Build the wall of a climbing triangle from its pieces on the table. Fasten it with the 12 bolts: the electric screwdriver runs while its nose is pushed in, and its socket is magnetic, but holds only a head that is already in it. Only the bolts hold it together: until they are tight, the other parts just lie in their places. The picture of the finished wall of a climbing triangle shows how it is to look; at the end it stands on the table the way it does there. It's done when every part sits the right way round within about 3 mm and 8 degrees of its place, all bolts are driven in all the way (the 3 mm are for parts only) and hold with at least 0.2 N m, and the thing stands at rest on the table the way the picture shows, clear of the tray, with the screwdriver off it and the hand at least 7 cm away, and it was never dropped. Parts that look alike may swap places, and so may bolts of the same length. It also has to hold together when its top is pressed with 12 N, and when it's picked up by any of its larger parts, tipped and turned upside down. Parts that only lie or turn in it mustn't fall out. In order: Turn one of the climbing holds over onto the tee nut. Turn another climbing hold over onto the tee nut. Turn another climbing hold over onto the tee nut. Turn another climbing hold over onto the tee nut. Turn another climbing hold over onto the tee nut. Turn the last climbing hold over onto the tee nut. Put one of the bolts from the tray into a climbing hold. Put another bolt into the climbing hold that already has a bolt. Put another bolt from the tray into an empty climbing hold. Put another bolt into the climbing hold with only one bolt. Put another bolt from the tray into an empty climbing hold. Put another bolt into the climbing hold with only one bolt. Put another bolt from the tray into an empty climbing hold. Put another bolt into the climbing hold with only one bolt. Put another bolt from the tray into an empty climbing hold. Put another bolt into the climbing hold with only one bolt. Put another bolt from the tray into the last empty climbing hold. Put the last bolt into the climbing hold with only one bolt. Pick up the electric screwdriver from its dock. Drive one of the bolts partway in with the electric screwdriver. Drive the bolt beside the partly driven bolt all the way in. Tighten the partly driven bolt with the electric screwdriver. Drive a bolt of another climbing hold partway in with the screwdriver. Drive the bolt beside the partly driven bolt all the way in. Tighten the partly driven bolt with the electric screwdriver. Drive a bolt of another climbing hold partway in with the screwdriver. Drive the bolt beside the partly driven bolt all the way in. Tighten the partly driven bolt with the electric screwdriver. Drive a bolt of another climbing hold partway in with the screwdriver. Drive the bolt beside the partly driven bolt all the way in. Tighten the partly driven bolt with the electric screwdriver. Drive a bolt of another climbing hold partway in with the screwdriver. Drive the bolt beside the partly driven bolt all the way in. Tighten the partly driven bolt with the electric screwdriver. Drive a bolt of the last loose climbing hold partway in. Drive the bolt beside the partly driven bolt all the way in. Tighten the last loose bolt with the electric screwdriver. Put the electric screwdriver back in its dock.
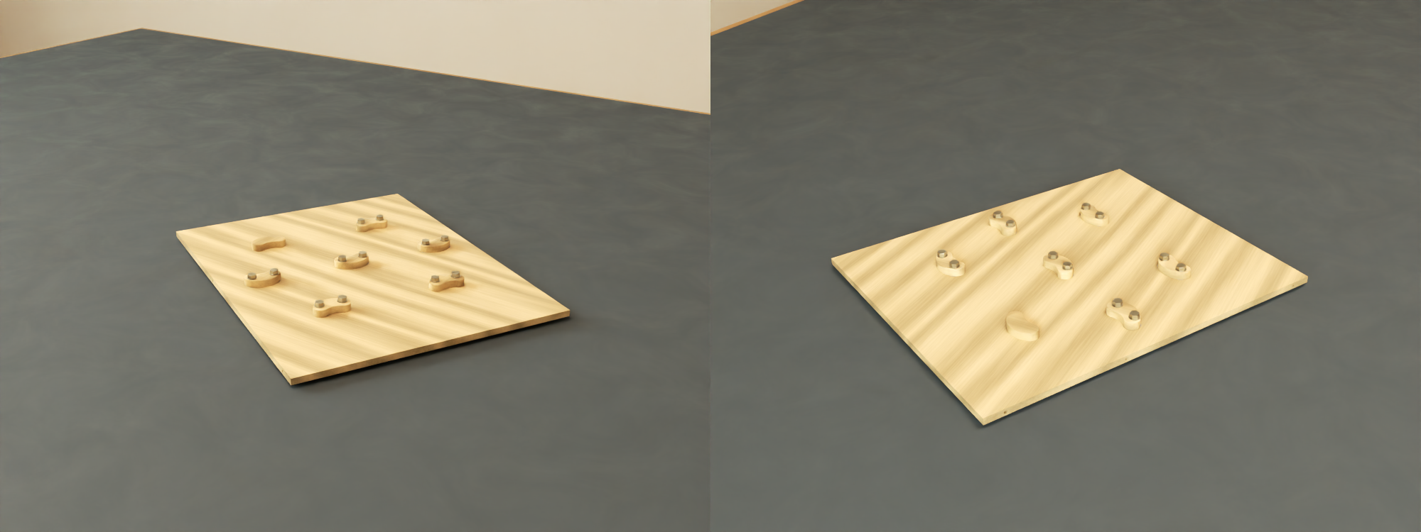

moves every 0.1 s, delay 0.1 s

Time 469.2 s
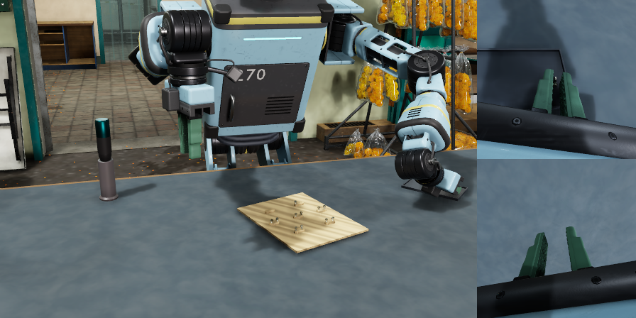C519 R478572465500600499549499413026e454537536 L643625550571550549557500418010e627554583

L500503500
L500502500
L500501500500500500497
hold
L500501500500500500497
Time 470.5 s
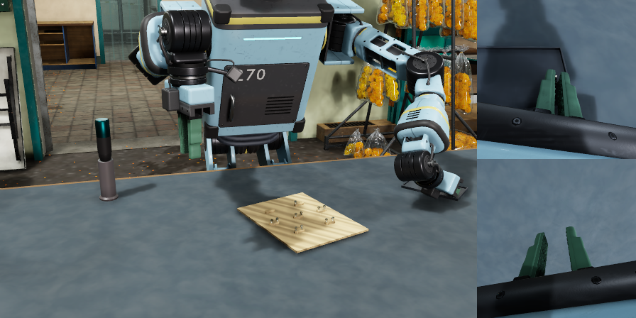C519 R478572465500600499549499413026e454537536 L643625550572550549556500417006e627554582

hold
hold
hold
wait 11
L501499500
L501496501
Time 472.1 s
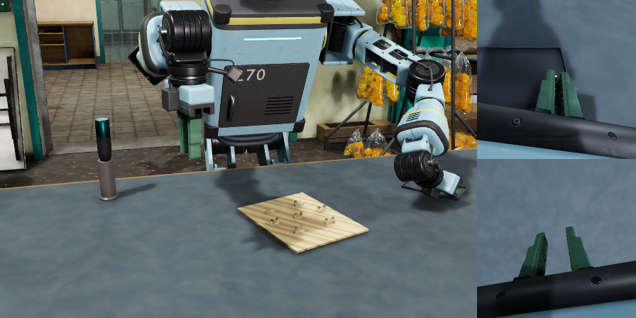C519 R478572465500600499549499413026e454537536 L643625550571550549557500418006e628560586

L500491500e504489499
L498488499500500501500
L494487498499500503500e504485498
L487489498498500505500e503483497
L476490496497500510500e501479495
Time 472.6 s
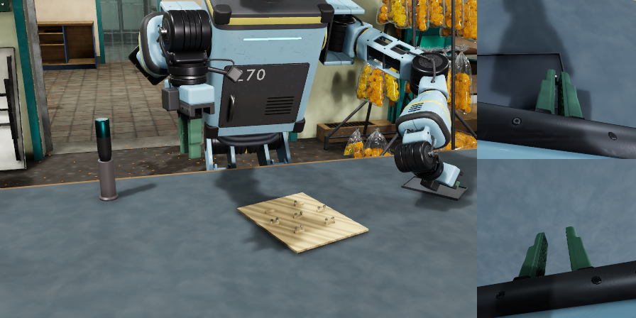C519 R478572465500600499549499413026e454537536 L640620550569554548556501417006e631553585

L464492494496501515500e500475493
L454491492495502518500e498471492
L448493494494502520500e497473493
L447493493493502520500
L446495491493502521500e499492498
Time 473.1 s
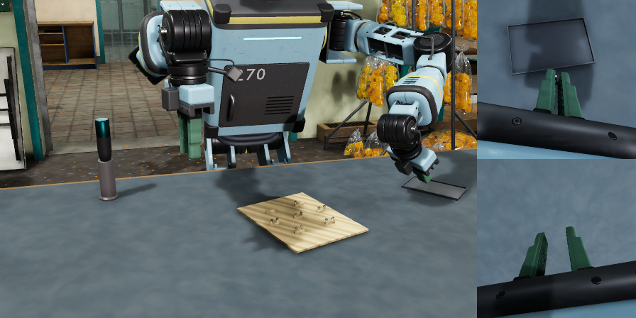C519 R478572465500600499549499413026e454537536 L619616547552575541552510415006e630541582

L447497490493503521500
L448498490492503520500
L447499490492503520500
L446500490491504520500
L446501489490504520500
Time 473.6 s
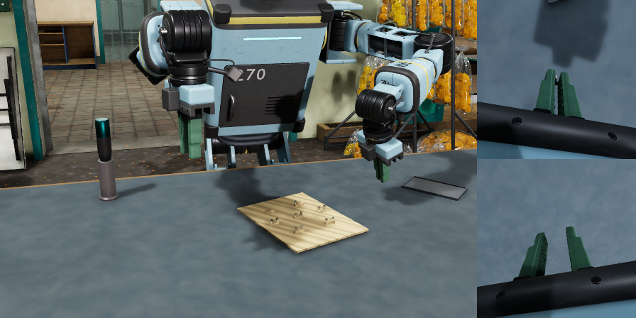C519 R478572465500600499549499413026e454537536 L587614541518595524540516410006e629541581

L447502489490504519500
L447504489490504519500
L446505490489504519500
L447505491489504518500e494514499
L451504490489504517500
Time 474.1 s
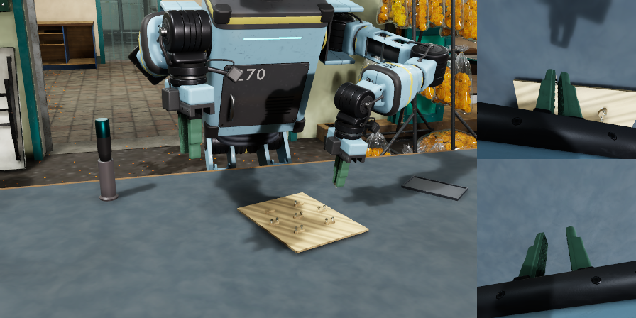C519 R478572465500600499549499413026e454537536 L557616536485599506528510405006e626549580

L458504490490504515500
L467506492491503511500
L478507495494502507500
L488507498497501504500
L495507499498500502500
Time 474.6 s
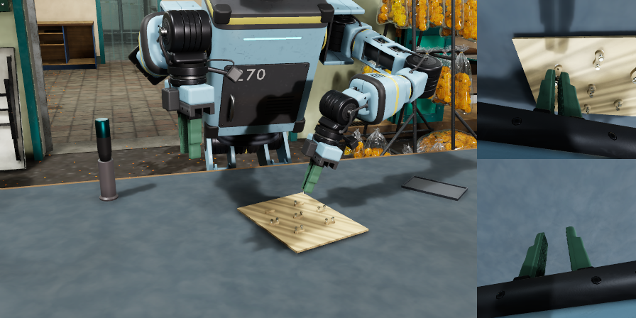C519 R478572465500600499549499413026e454537536 L542619533467594495522502403006e622556580

L499508500
L500507500
L501505499
hold
L500501500
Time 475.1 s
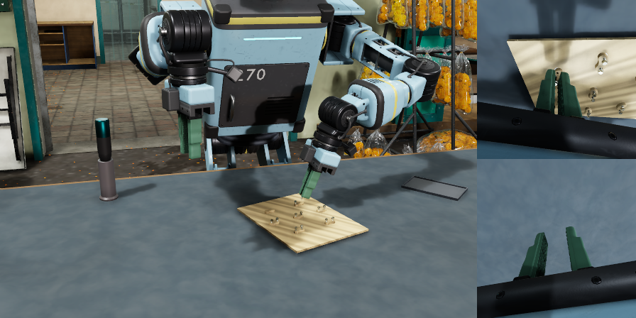C519 R478572465500600499549499413026e454537536 L541622533467594494523501403006e622557580

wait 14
L500501500
L500502499
L500503499
hold
L500502500
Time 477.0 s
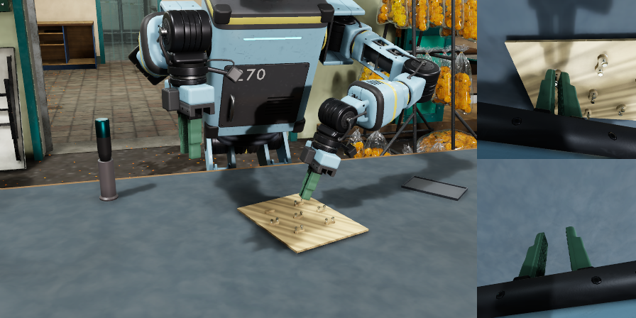C519 R478572465500600499549499413026e454537536 L541623533467594494523502403006e622558580

L500503500
L500503500
L501503500
L501503500
hold
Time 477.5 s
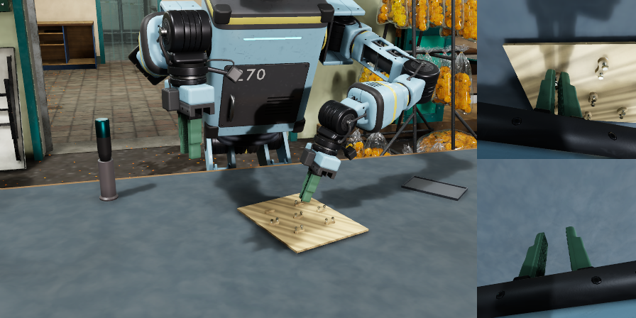C519 R478572465500600499549499413026e454537536 L542624533467594494523502403006e621559581

L500501500
hold
hold
hold
Le498524509
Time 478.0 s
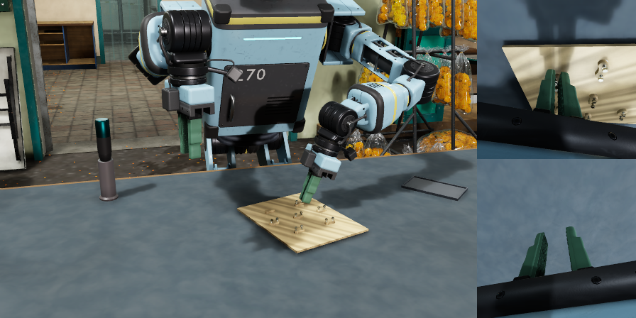C519 R478572465500600499549499413026e454537536 L542625533467594494523502403006e621559581

hold
hold
L500499499500500500500
hold
hold
